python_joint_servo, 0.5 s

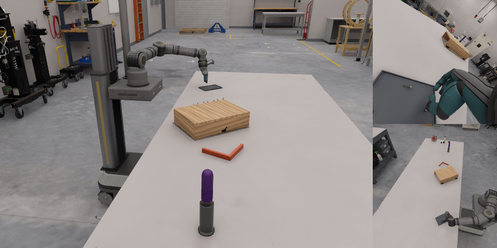R joints -79 82 -75 67 38 81 103, 477 261 44, 9 1 -100, 17 -99 0, 4, tips 14 28 90, 15 51 91, 5 36 62. Torso joints 486. Base. Camera 710 -1768 607, -17 90 -40, 98 18 -1
arm.servo_j([-1.382, 1.422, -1.307, 1.163, 0.666, 1.411, 1.804])
arm.gripper.move(0.004)
arm.move_thumb(0.014, 0.028, 0.090)
arm.move_index(0.015, 0.051, 0.091)
arm.move_middle(0.005, 0.036, 0.062)
torso.move(0.486)
base.move(0.000, 0.000, 0.000)

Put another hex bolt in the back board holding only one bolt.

arm.servo_j([-1.383, 1.421, -1.307, 1.169, 0.666, 1.408, 1.801])
arm.move_index(0.014, 0.051, 0.091)
base.move(0.043, 0.072, 0.002)
